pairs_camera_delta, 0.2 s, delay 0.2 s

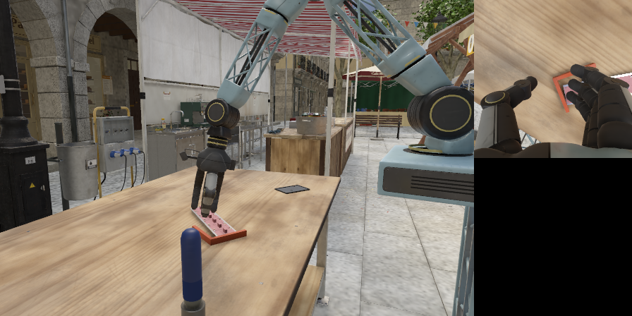R -94 144 944, -19 98 2, -14 -4 99, 60, tips 0 -43 175, 30 40 178, 0 40 178, -30 40 178. Base. Camera 1177, 0 -99 -16

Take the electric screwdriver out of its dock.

position x=-14 y=+2 z=-44 rotation rx=-1.3 ry=-25.7 rz=-0.2 grip=+1 thumb thumb_x=+0 thumb_y=+0 thumb_z=+0 index index_x=+0 index_y=+0 index_z=+0 middle middle_x=+0 middle_y=+1 middle_z=+0 ring ring_x=+0 ring_y=+1 ring_z=+0 | base forward=+0 left=+0 turn_left=+0.0
